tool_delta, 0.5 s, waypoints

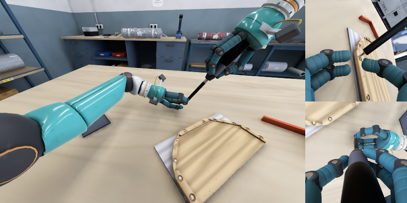R 191 106 301, -48 87 6, -88 -48 -7, 19, tips 0 -17 145, 12 19 146, -12 18 145. L 124 237 307, 94 31 -16, 13 -74 -66, 14, tips 0 16 129, 12 -15 131, -12 -15 130. Base. Head 12 36. Camera 298, 0 59 81, 100 0 0

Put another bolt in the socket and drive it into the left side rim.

R500501495500500500486t500528484i500473488m500480491 L500500500500500499501t500501500i500500500m500500500 B500500500 E500500
